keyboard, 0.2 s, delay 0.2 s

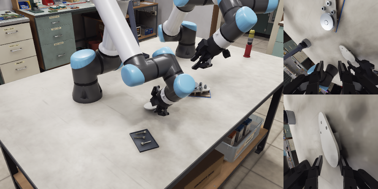R 62 586 936, -32 70 64, 31 72 -62, 40. L 236 402 993, -45 77 46, 3 53 -85, 36. Camera 628, 0 50 87, 100 0 0

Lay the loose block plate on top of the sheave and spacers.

-
